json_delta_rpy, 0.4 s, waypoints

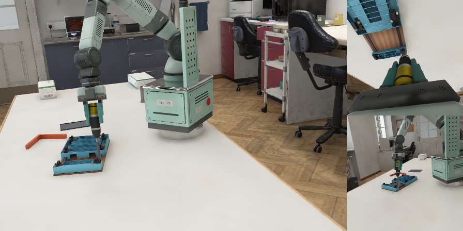R 120 411 933, -17 21 -96, -84 -54 3, 34. Camera -783 1411 1347, 48 -83 -30, -87 -48 -6

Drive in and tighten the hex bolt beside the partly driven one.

{"arm": {"position": {"x": -1.0, "y": 2.2, "z": 1.0}, "rotation": {"roll": -0.5, "pitch": -0.2, "yaw": 0.0}, "grip": 0.00}}
